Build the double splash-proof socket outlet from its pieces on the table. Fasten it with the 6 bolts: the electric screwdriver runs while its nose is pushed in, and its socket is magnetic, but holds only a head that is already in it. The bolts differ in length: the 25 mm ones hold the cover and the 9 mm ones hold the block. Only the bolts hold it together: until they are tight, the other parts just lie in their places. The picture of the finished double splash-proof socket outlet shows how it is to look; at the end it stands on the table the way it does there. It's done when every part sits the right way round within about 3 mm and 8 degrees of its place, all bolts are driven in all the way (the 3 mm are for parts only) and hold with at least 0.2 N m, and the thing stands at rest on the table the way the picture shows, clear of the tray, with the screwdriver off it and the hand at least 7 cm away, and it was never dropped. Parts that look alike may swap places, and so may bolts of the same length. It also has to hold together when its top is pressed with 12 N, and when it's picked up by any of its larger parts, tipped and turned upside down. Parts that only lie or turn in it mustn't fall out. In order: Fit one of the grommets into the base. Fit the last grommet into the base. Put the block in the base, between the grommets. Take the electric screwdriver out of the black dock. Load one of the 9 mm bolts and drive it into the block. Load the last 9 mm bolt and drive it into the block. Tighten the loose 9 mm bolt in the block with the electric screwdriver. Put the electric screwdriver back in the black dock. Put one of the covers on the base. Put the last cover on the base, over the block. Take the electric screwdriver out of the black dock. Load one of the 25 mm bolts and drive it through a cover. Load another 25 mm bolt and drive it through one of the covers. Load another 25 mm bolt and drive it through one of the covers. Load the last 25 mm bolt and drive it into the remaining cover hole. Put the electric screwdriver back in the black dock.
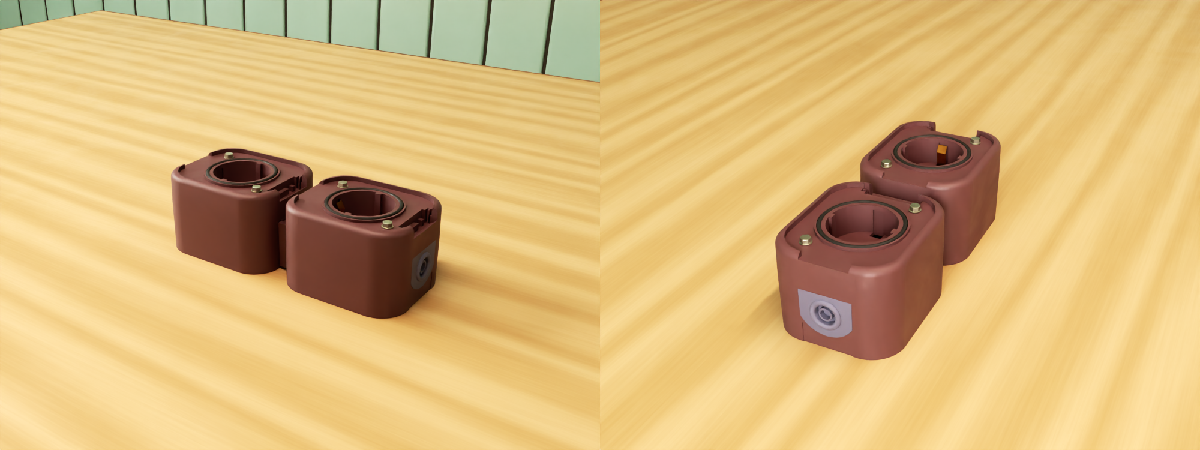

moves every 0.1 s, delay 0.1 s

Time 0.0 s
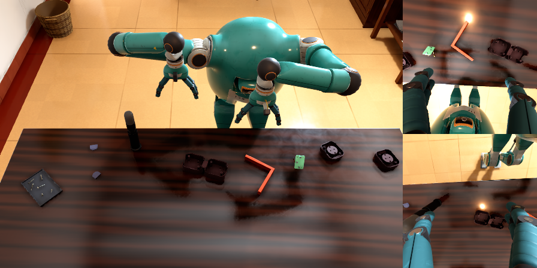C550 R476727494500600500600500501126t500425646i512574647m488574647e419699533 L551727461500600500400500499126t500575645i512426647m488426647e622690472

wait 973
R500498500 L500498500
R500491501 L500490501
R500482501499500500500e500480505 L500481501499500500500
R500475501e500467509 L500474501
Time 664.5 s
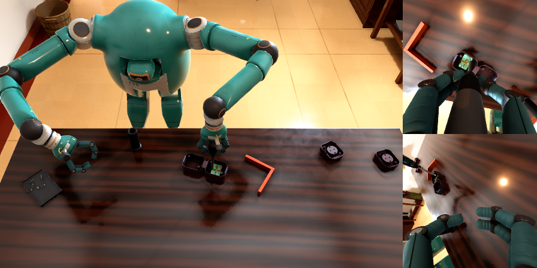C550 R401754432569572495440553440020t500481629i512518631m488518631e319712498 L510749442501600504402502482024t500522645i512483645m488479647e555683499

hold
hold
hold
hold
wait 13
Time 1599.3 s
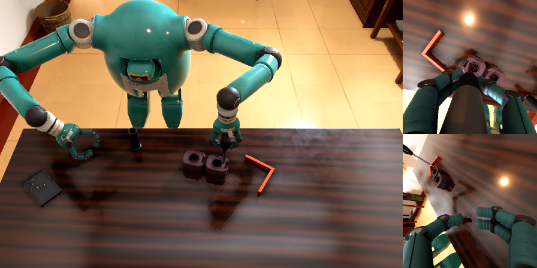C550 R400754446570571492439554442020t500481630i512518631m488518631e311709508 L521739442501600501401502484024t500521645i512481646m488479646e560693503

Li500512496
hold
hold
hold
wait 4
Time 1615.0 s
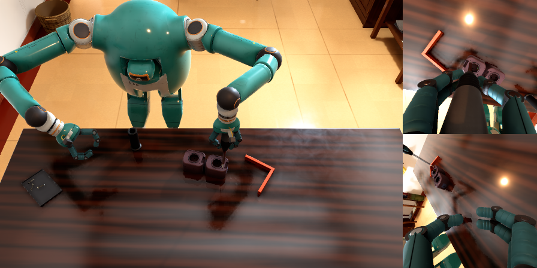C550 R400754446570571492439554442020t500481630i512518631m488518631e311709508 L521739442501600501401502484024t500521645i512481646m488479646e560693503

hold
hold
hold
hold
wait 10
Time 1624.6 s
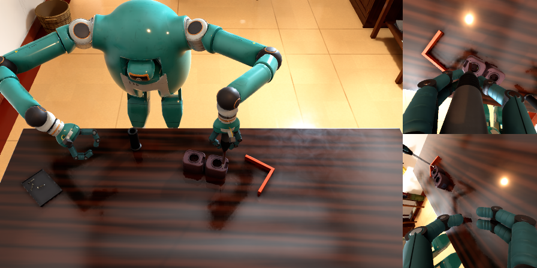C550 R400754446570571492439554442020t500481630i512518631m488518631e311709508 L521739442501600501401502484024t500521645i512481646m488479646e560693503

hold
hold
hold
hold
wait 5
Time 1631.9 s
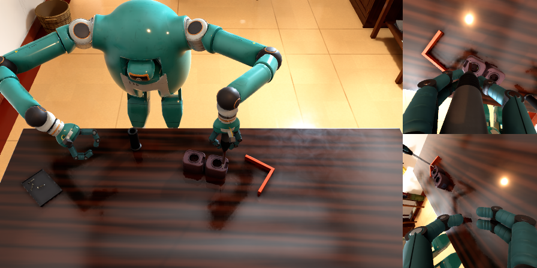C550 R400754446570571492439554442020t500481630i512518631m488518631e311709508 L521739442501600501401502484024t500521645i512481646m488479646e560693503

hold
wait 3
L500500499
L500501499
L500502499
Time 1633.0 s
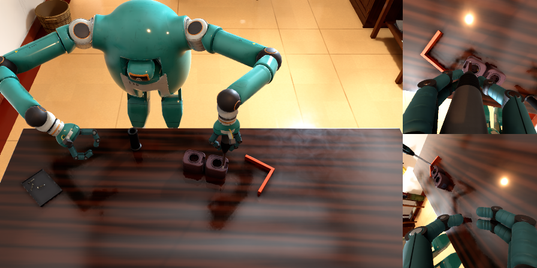C550 R400754446570571492439554442020t500481630i512518631m488518631e311709508 L521741441501600501401502484024t500521645i512481646m488479646e560693502

L501502500
L500501500m500515495
hold
hold
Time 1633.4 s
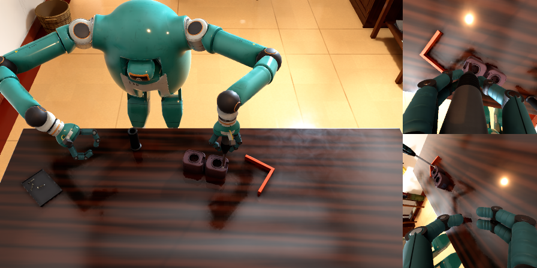C550 R400754446570571492439554442020t500481630i512518631m488518631e311709508 L521742441501600501401502484024t500521645i512481646m488479646e560694503

hold
hold
hold
hold
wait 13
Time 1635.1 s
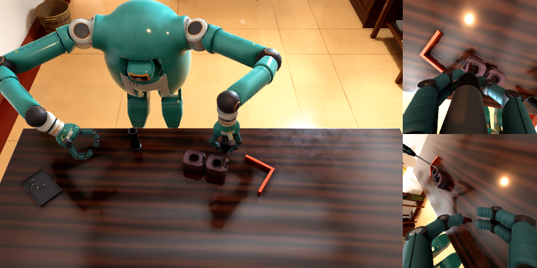C550 R400754446570571492439554442020t500481630i512518631m488518631e311709508 L521742441501600501401502484024t500521645i512481646m488479646e560694502

hold
hold
hold
hold
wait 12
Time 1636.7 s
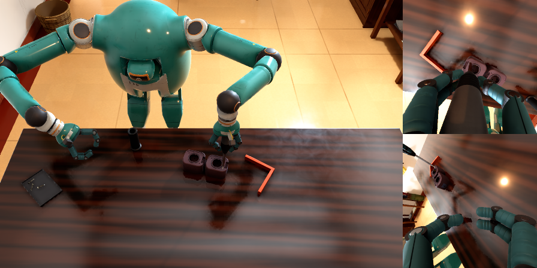C550 R400754446570571492439554442020t500481630i512518631m488518631e311709508 L521742441501600501401502484024t500521645i512481646m488479646e560694502

hold
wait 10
L500500500
L501503500
L501505500
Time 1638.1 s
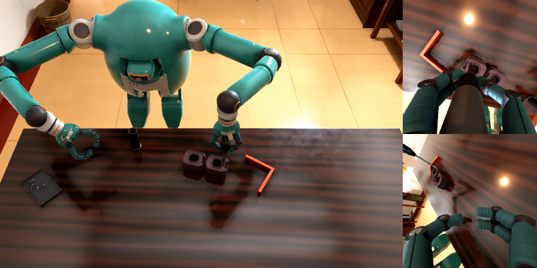C550 R400754446570571492439554442020t500481630i512518631m488518631e311709508 L521742441501600501401502484024t500521645i512481646m488479646e560694502

L500505500
L499504500
L499505500
L500505500t500491497i500506498m500508498
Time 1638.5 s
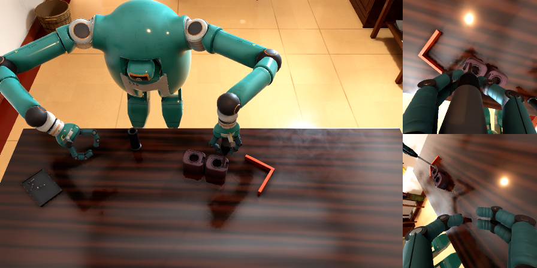C550 R400754446570571492439554442020t500481630i512518631m488518631e311709508 L521745441501600501401502484024t500521645i512481646m488479646e560695503

L500503500t500499500i500501500m500501500
L500502501t500502500i500499500m500499500
L500503500i500499500m500499500
L500504500t500493499i500505499m500506499e500497500
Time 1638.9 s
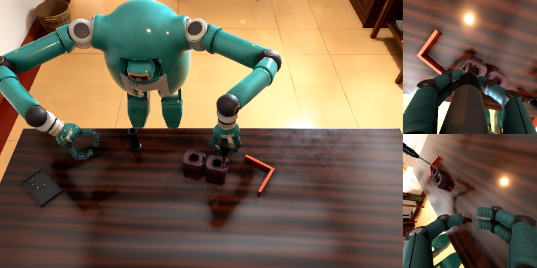C550 R400754446570571492439554442020t500481630i512518631m488518631e311709508 L521746441501600501401502484027t500522645i512480646m488478647e561696503

Lt500485496i500511497m500512497
L500502500500499500500t500480493i500515495m500517495
Lt500481492
Lt500481492i500515495
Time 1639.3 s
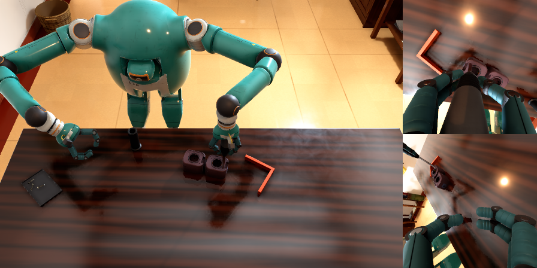C550 R400754446570571492439554442020t500481630i512518631m488518631e311709508 L521747441502600501401502483025t500521645i512481646m488478647e561695503

hold
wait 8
L500504501
L500507501
L500509500
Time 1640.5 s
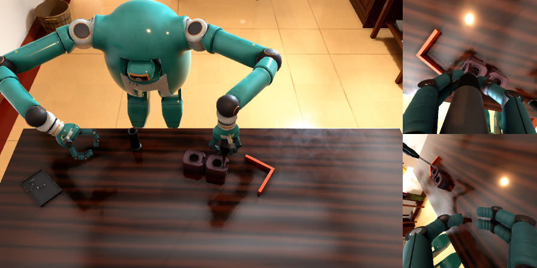C550 R400754446570571492439554442020t500481630i512518631m488518631e311709508 L521747441501600501402502483024t500521645i512481646m488478647e561695503

L500511500
L501513500
L501516501
R501500499 L501518501
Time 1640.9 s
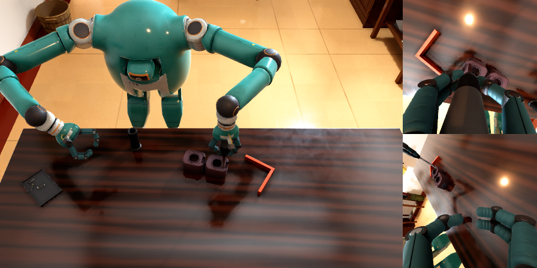C550 R400754446570571492439554442020t500481630i512518631m488518631e311709508 L521748441501600500402501483024t500520645i512481646m488478647e561695503

L501519500
L501520500
hold
L502520501
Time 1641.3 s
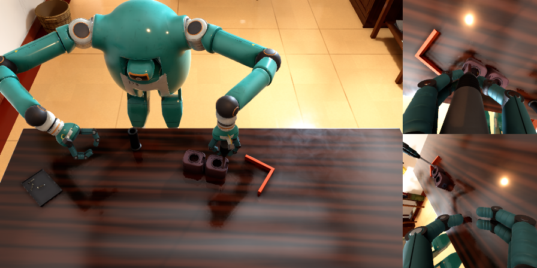C550 R400754446570571492439554442020t500481630i512518631m488518631e311709508 L521748441502600500402502483024t500520645i512481646m488478647e560695503

hold
L502520501
hold
L502520501
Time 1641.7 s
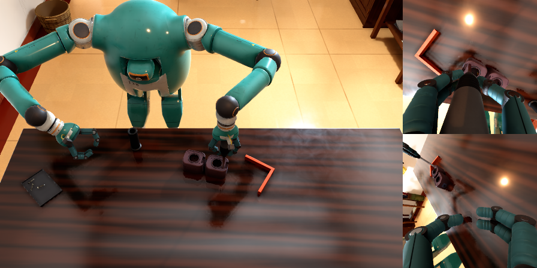C550 R400754446570571492439554442020t500481630i512518631m488518631e311709508 L521748441502600500402502483024t500520645i512481646m488478647e560696502

L502521501
hold
hold
hold
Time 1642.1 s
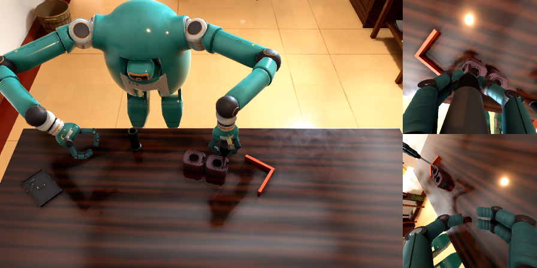C550 R400754447570571492439554442020t500481630i512518631m488518631e311709508 L521748441502600500402502483024t500520645i512481646m488478647e560696503

hold
hold
hold
L502521501
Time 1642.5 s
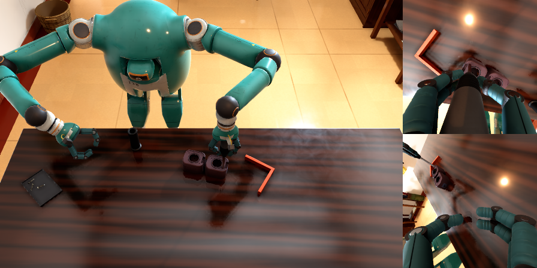C550 R400754446570571492439554442020t500481630i512518631m488518631e311709508 L521749441502600500402502483024t500520645i512481646m488478647e561696503

hold
hold
L502521501
hold
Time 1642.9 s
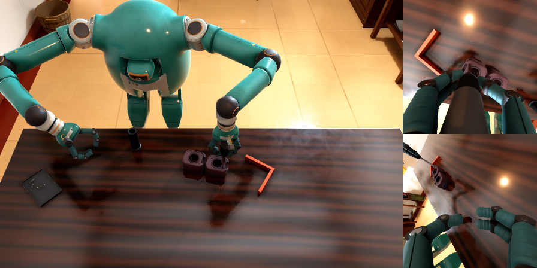C550 R400754446570571492439554441020t500481630i512518631m488518631e311709508 L521749441502600500402502483024t500520645i512481646m488478647e561696503

L502521501
hold
L502521501
hold
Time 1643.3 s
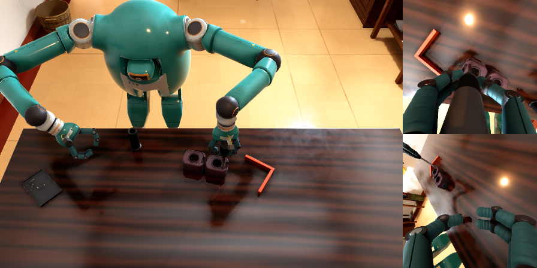C550 R400754446570571492439554441020t500481630i512518631m488518631e311709508 L521749441502600500402502483024t500520645i512481646m488478647e561696503

L502522501
hold
hold
hold
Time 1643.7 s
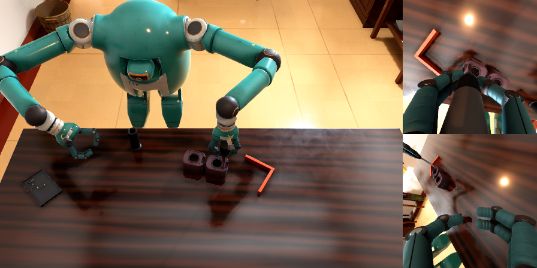C550 R400754446570571492439554441020t500481630i512518631m488518631e311709508 L521749441502600500402502483024t500520645i512481646m488478647e561696503

hold
hold
hold
hold
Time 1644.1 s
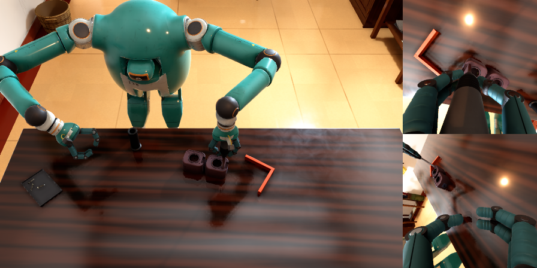C550 R400754446570571492439554441020t500481630i512518631m488518631e311709508 L521749441501600500402501483024t500520645i512481646m488478647e561696503

L502522501
hold
hold
hold
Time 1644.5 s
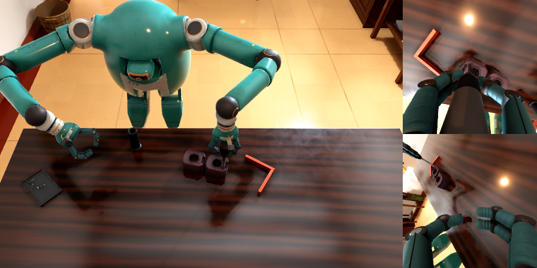C550 R400754446570571492439554441020t500481630i512518631m488518631e311709508 L521749441501600500402501483024t500520645i512481646m488478647e561696503

hold
hold
L502522501
hold
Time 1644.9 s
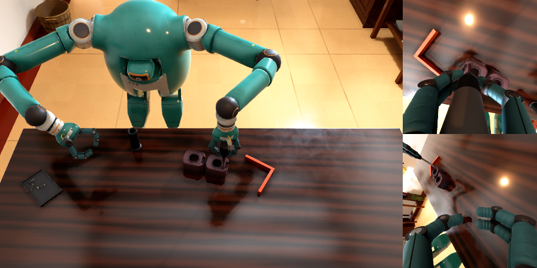C550 R400754446570571492439554441020t500481630i512518631m488518631e311709508 L521750441501600500402501483024t500520645i512481646m488478647e561696503

hold
hold
hold
hold
Le499537499
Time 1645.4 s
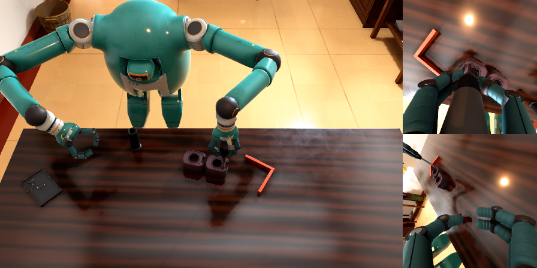C550 R400754446570571492439554441020t500481630i512518631m488518631e311709508 L520750441501600500402501482023t500520645i512481646m488478647e561696503

hold
L503519501
L502514501
L502510501
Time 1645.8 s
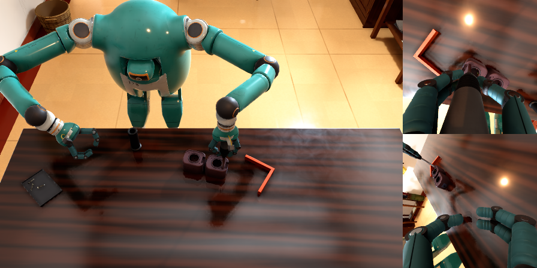C550 R400754446570571492439554441020t500481630i512518631m488518631e311709508 L521750441501600500402501483023t500520645i512481646m488478647e560703502

L502508500
L502507500
hold
L501507501
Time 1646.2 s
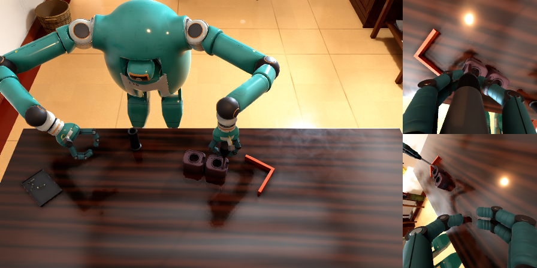C550 R400754446570571492439554442020t500481630i512518631m488518631e311709508 L521749441501600501402501483024t500520645i512481646m488478647e560703502

hold
hold
hold
hold
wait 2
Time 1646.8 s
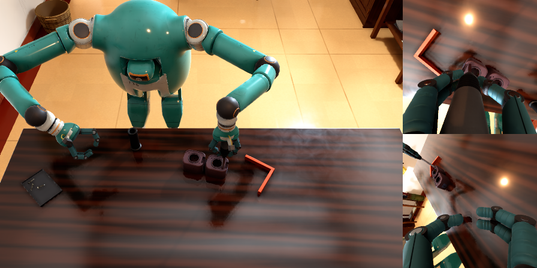C550 R400754446570571492439554441020t500481630i512518631m488518631e311709508 L521749441501600500402501483024t500520645i512481646m488478647e560703502

hold
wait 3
L501505500
L501500500
L504498501500500501500
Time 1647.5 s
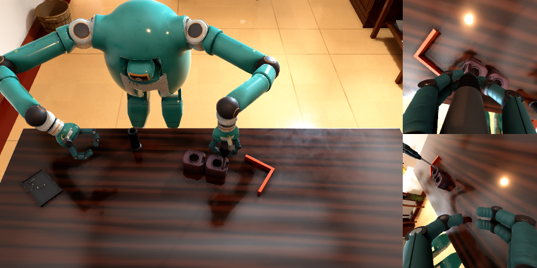C550 R400754446570571492439554442020t500481630i512518631m488518631e311709508 L521749441501600500402501483024t500520645i512481646m488478647e560703502

L508500502499500505500
L513502503499500510500i500514495
L517503504498500514500
L519505504498501516500
